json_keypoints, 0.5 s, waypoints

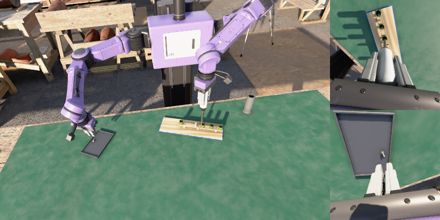R 468 -503 55, -26 0 -97, -24 -97 7, 9. L 490 32 197, -1 0 -100, 71 -70 0, 32. Base. Camera 1143 -174 779, -73 4 -68, 11 99 -7
{"right": {"points": [498.7, -502.8, 170.6, 471.4, -488.7, 53.7, 464.3, -516.9, 55.6]}, "left": {"points": [491.1, 32.4, 316.8, 508.5, 14.2, 196.7, 471.8, 50.5, 196.9]}, "base": [0.0, 0.0, 0.000]}

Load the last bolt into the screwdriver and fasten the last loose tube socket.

{"right": {"points": [498.3, -503.6, 159.1, 471.1, -489.8, 42.1, 464.2, -518.4, 44.0]}, "left": {"points": [490.8, 32.4, 317.8, 497.0, 25.3, 197.7, 482.8, 39.3, 197.8]}}
